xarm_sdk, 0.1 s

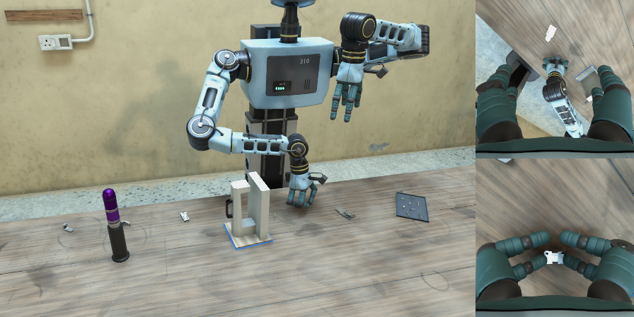R 393 -34 1, 15 14 -98, 68 -73 0, 10, tips 19 -13 109, 19 13 109, -19 18 109, -19 -18 109. L 445 38 362, 0 0 -100, 77 -64 0, 112, tips 19 66 131, 19 -66 131, -19 -66 131, -19 66 131. Base. Camera 1327 -470 709, -87 19 -46, 22 98 0
right.set_servo_cartesian([393.1, -33.5, 1.3, 180.0, -11.8, 43.2])
right.set_gripper_position(75)
right.move_thumb(18.6, -12.9, 109.1)
right.move_index(18.6, 13.1, 109.0)
right.move_middle(-18.6, 18.4, 109.2)
right.move_ring(-18.6, -18.0, 109.4)
left.set_servo_cartesian([445.5, 37.7, 361.9, 179.9, 0.1, 50.1])
left.set_gripper_position(850)
left.move_thumb(18.5, 66.1, 131.0)
left.move_index(18.6, -66.1, 131.0)
left.move_middle(-18.6, -66.1, 131.0)
left.move_ring(-18.6, 66.2, 131.0)
base.move(0.0, 0.0, 0.0)

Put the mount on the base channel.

right.set_servo_cartesian([393.1, -33.5, 0.9, 180.0, -11.9, 43.2])
right.set_gripper_position(8)
right.move_thumb(18.6, -8.0, 109.1)
right.move_index(18.6, 8.2, 109.0)
right.move_middle(-18.6, 19.0, 109.2)
right.move_ring(-18.6, -18.4, 109.3)
left.set_servo_cartesian([445.6, 37.5, 361.9, 180.0, 0.1, 50.1])
